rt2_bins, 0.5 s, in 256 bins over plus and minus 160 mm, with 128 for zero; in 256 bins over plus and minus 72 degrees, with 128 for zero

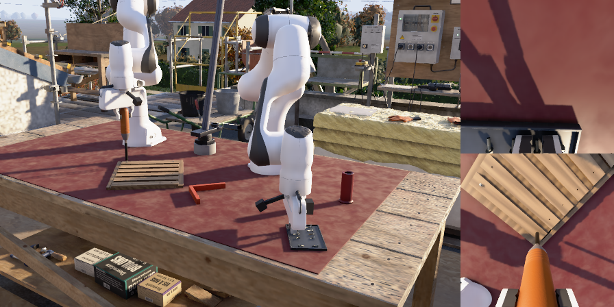R 349 -138 972, 0 1 -100, 99 -17 0, 35. L 520 691 776, 1 0 -100, -83 -56 -1, 9. Camera 1625 1195 1341, -80 -52 -28, -55 84 1

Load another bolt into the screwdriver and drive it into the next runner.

0 128 128 120 128 128 128 176 128 128 128 128 128 128 224
